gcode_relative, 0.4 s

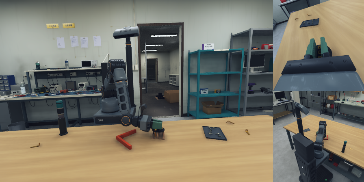R 425 380 68, 14 98 -12, 99 -15 -1, 15. Base. Camera 1129 316 369, -99 -8 -15, -8 100 -4

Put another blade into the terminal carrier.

G91 G1 X0.4 Y-1.0 Z4.0 A0.0 B0.0 C0.0 S15.5
